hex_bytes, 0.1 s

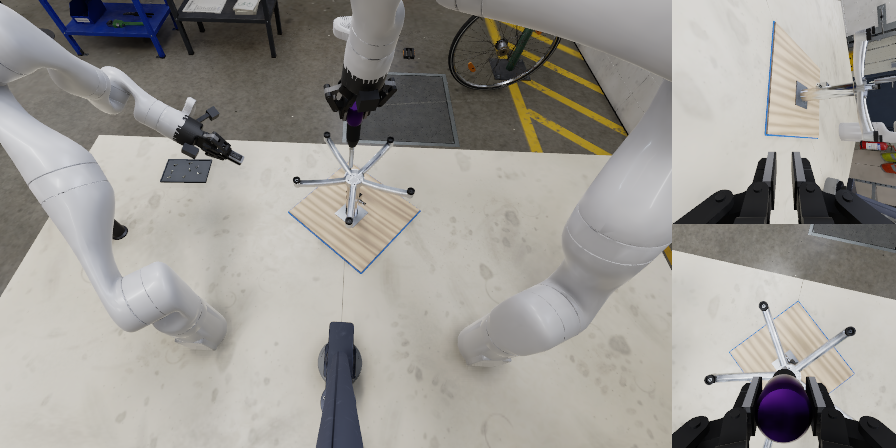R 39 435 528, -8 94 33, 98 2 18, 37. L -280 651 598, 82 54 -18, 46 -82 -35, 13. Camera 1570, 0 86 51, 100 0 0

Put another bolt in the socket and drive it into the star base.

7F381B80B800800800AFB8087A27D588D8026D0D9B
